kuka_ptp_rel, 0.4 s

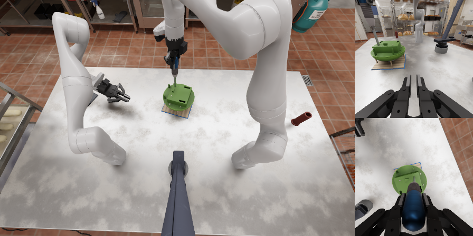R joints 60 33 33 67 -18 85 30, 450 31 296, -1 1 -100, 86 -51 -1, 34. L joints -12 65 33 100 -48 109 -173, 360 310 118, -33 -91 -27, -94 34 -1, 11. Camera -98 2 805, 44 1 -90, 3 -100 0

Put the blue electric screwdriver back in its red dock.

R: PTP_REL {A1 -0.95, A2 -0.57, A3 -0.29, A4 -5.56, A5 0.49, A6 5.73, A7 -1.02}
R: GRIP(0.0)
